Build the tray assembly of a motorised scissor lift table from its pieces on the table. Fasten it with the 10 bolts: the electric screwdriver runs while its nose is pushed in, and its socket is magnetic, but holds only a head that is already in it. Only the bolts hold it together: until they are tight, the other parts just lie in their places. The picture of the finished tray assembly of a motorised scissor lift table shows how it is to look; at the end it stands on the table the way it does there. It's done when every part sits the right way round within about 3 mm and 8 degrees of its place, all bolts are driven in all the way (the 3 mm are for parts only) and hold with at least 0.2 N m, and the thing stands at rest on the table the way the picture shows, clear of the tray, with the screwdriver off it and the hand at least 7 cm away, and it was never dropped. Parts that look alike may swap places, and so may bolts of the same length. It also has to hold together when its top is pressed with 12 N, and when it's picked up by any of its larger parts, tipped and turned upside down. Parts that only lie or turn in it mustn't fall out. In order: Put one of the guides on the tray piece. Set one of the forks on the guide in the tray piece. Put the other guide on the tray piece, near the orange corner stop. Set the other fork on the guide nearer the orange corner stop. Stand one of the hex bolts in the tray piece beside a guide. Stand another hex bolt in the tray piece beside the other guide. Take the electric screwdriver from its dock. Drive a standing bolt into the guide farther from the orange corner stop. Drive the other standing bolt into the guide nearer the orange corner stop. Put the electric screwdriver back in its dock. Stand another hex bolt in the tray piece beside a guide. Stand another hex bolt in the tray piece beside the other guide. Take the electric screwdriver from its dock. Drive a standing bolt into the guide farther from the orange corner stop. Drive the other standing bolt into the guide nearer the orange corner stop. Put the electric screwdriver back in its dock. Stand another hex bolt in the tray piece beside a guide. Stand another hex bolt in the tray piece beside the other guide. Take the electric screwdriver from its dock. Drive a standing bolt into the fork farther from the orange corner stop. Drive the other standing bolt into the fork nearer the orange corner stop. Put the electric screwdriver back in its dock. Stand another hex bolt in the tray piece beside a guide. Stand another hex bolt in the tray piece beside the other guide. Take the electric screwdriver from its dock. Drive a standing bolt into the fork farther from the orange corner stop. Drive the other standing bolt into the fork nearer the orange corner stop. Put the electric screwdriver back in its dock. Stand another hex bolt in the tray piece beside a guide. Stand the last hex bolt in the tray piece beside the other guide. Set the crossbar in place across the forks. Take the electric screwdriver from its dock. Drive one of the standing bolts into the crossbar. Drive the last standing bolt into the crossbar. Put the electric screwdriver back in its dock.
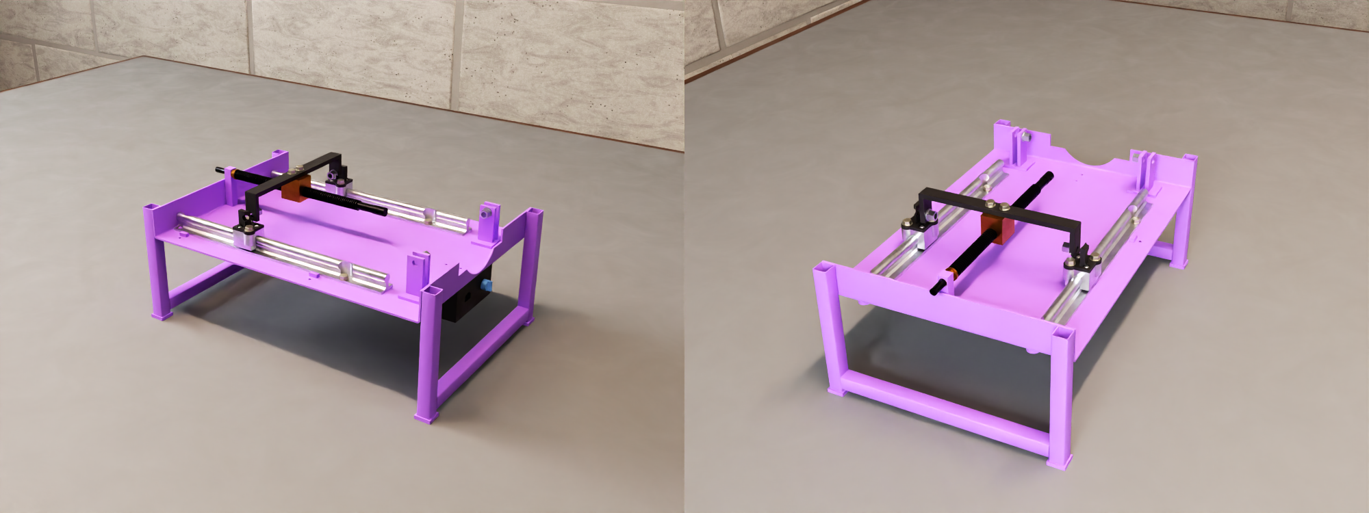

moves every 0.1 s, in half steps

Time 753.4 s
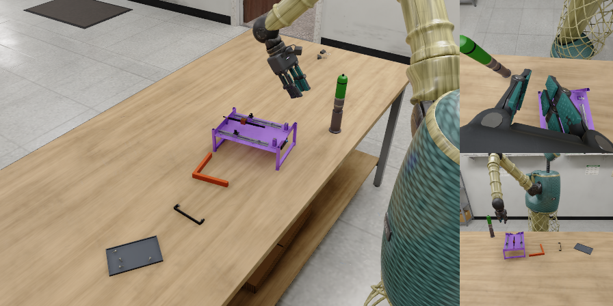C538 R557679569547584475427521435035e610554546

R533434523527534508500e479398392
R538434525527536508505e468406386
R546438525528538509500e473420388
R559442532529542510505e478434393
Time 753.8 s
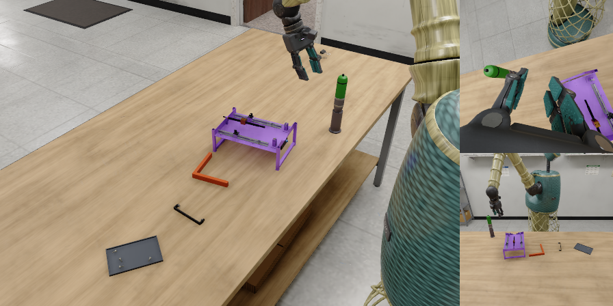C538 R567665575535592482411527464046e605533522

R569452537527546513500e482446406
R570466535524546513505e487460426
R570482535524546513500e493474446
R570498532522546515505e496484465
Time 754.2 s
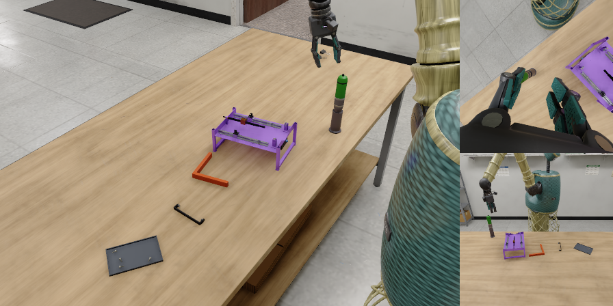C538 R582659583519598490402519503057e603524505

R566514528520546515500e500492483
R559530524517542514503e503500500
R546544516512536513500e504506516
R535554511510532513500e507512527
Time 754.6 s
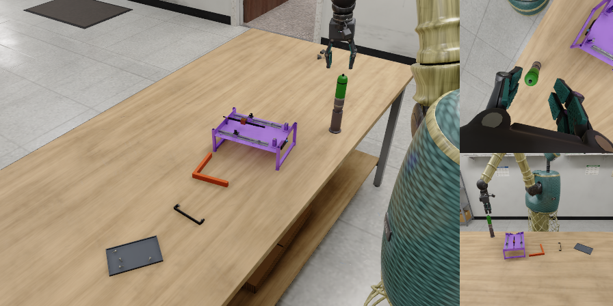C538 R595667588506600497406506535062e604524505

R524558508507526510500
R518560505507520507500
R510556504504512504500
R504552501503506503505e498522538
